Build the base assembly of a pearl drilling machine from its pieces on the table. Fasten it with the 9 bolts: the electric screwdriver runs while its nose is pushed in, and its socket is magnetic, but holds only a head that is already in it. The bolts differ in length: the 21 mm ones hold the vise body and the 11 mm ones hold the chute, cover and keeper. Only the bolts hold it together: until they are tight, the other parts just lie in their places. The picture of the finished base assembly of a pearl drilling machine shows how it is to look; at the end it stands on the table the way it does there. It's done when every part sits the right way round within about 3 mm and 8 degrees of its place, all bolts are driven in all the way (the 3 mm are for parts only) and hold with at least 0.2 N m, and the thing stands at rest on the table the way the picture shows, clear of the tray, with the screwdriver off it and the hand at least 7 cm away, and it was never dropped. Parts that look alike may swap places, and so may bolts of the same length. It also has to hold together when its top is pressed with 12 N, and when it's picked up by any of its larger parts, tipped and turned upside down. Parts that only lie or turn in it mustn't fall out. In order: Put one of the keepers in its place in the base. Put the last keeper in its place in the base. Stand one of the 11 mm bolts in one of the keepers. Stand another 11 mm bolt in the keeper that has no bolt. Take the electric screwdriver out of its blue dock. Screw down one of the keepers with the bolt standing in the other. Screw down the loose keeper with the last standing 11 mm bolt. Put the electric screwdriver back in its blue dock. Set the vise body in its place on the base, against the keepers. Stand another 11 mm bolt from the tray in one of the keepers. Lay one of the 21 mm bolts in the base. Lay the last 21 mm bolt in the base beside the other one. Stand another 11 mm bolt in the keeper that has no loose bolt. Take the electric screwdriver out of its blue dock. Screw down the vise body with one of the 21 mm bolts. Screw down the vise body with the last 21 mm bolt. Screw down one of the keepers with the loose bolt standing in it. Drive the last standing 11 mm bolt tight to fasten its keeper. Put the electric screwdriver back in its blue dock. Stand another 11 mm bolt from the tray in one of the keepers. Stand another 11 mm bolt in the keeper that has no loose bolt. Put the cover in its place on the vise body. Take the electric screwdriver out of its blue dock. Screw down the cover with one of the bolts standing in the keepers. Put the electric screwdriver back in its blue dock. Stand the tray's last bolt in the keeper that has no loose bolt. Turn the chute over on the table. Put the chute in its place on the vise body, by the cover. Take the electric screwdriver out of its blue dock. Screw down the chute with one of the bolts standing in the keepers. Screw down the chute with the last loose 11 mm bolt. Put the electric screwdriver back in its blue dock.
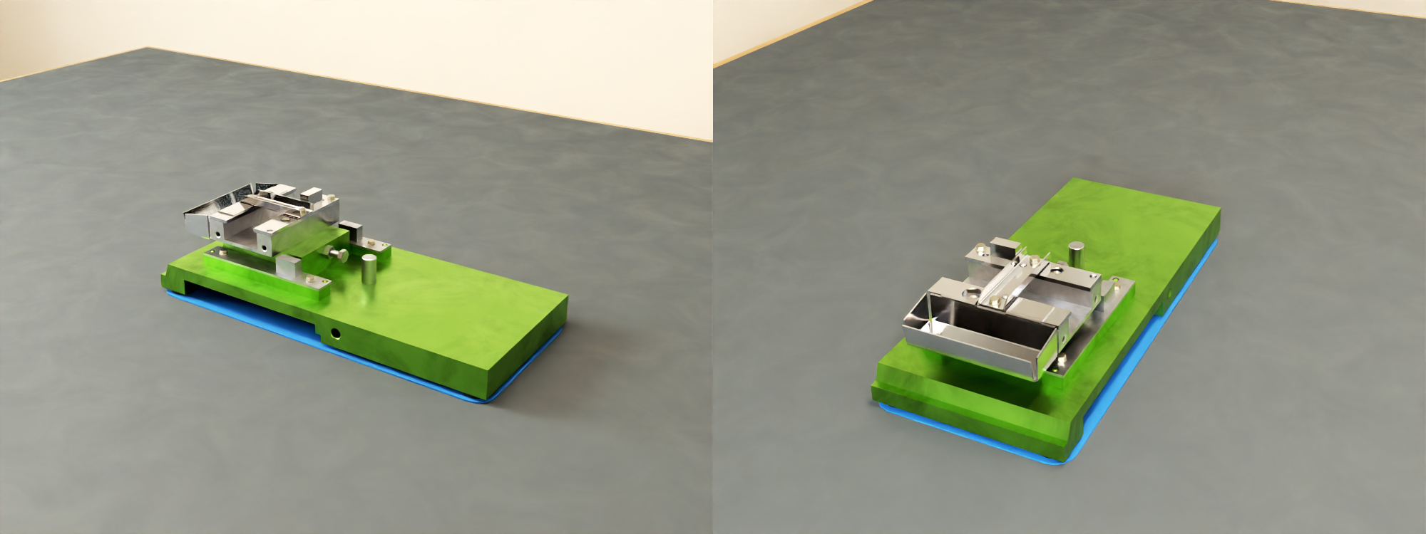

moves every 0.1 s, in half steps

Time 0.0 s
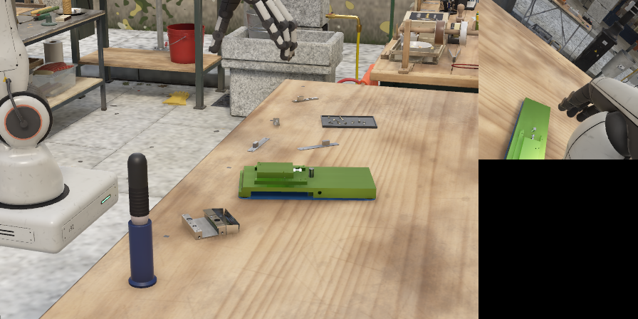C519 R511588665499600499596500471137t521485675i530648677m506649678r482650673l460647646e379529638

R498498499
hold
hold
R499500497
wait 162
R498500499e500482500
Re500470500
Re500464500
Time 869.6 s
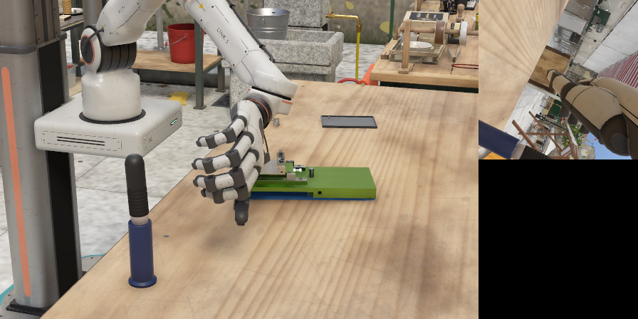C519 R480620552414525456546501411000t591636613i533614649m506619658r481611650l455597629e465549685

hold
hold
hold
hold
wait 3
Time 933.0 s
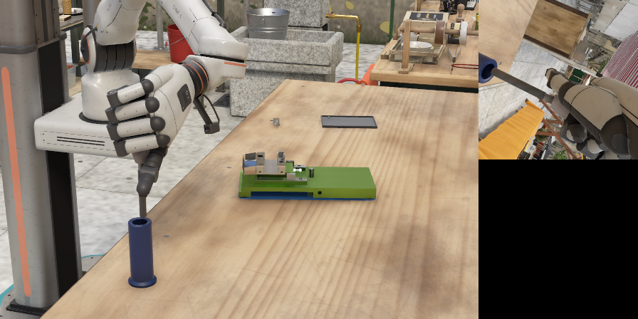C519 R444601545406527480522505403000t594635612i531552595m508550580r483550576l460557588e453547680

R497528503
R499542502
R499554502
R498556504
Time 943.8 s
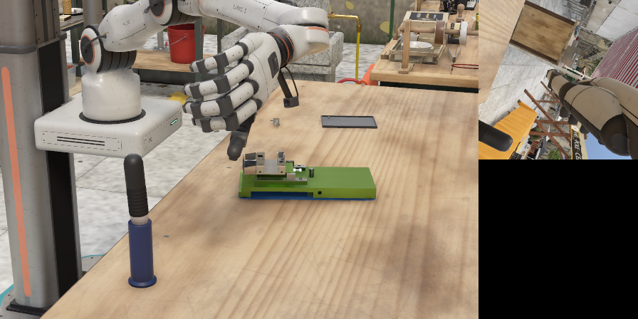C519 R480587548405525478522501403000t591635613i533614649m507620658r482611650l455597630e470564678

hold
hold
hold
hold
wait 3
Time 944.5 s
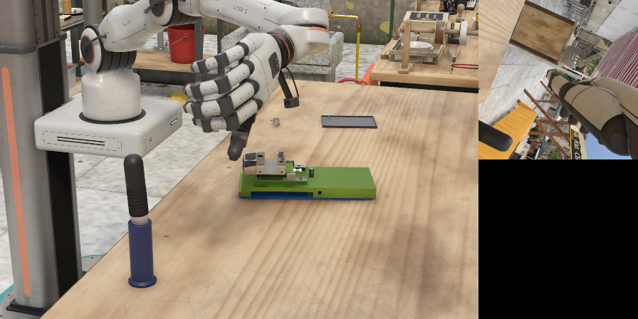C519 R480587548405524478522501403000t591635613i533614649m507620658r482611650l455597630e470564678

B496502500
B486507500
B475513500
B464519500
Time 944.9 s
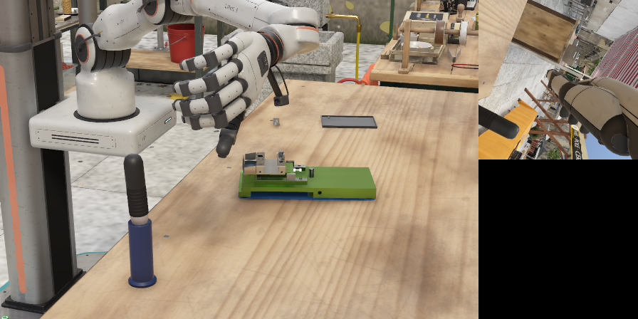C519 R474587554405524479522501402000t591635613i533614649m507620658r482611650l455597630e466564682

B457523499
B450527499
B445530500
B444530500
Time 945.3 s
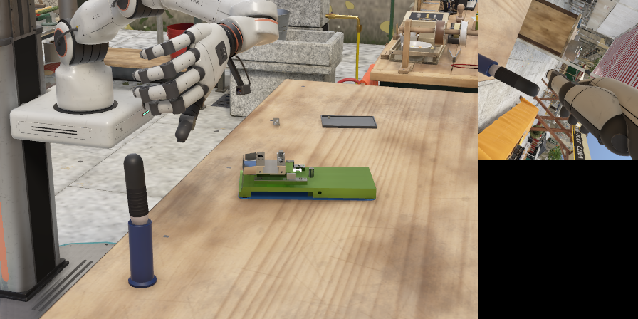C519 R456587572405524479522501402000t591635613i533614649m507620658r482611650l455597630e449564699

R499498502 B444530499
B447528499
B452525500
B461520500
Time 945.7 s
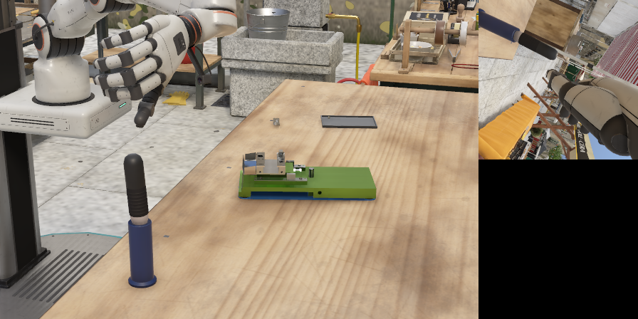C519 R438587590405524479522501403000t591635613i533614649m507620658r482611650l455597630e431564718

B470516500
B481511500
B492505500
hold
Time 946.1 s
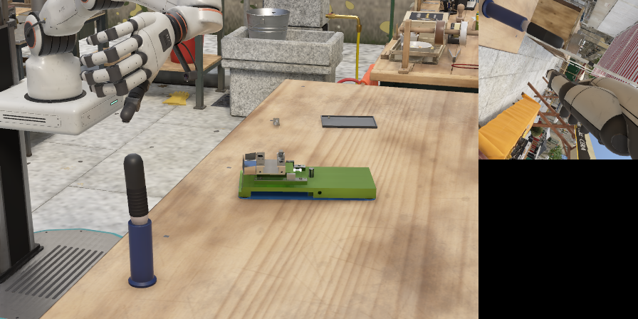C519 R433587596405524478522501403000t591635613i533614649m507620658r482611650l455597630e423564725

hold
hold
hold
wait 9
Rt503497502i500501503m500499500
